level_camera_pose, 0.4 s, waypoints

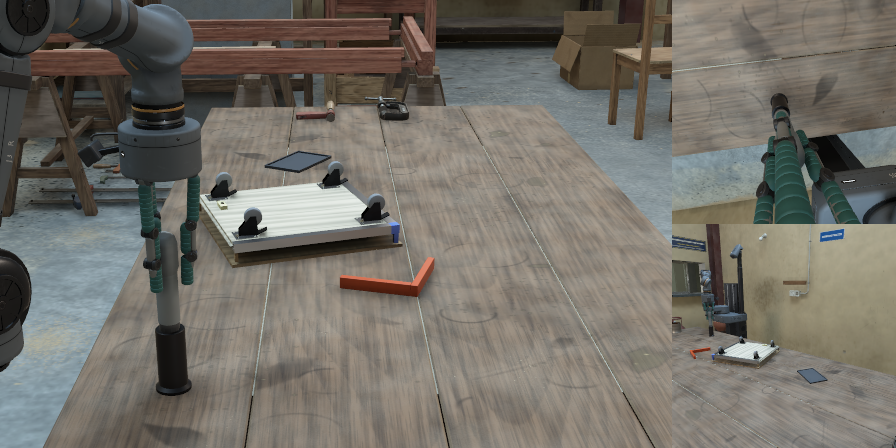R -220 485 1200, -1 100 0, 60 1 -80, 35. Base. Camera 649, 0 33 94, 100 1 0
R445621550499600500560501420035 B500500500

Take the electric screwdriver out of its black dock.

R445621550499600500560501420019
